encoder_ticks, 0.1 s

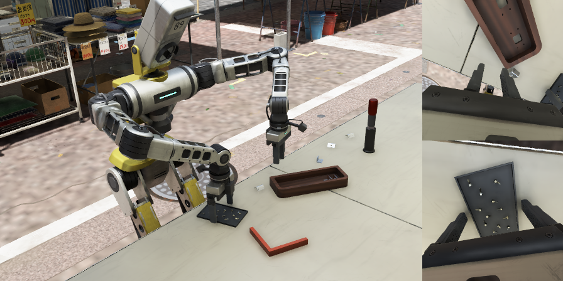R joints 91 17 -115 97 -92 65 -118, 401 -37 21, 0 0 -100, -32 95 0, 110. L joints 104 59 -117 113 -89 73 68, 400 260 97, 0 0 -100, 27 -96 0, 33. Torso joints 361. Base. Camera 1399 -932 930, -68 59 -43, 68 73 -6
3082,2241,739,3155,1000,2791,708,110,3236,2716,712,3337,1038,2884,2820,33,361,0,0,2048

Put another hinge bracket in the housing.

3098,2248,751,3167,1015,2805,707,110,3237,2716,712,3336,1039,2884,2820,33,361,0,0,2048
